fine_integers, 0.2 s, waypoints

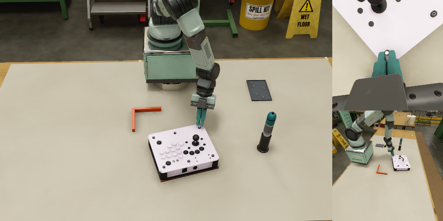R 378 107 78, 39 -11 -91, -27 -96 0, 6. Camera 1419 -57 1168, -71 2 -70, 2 100 0
37833,10682,7802,29869,-4072,6377,615

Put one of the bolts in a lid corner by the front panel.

37731,10583,7702,29868,-4070,6369,34
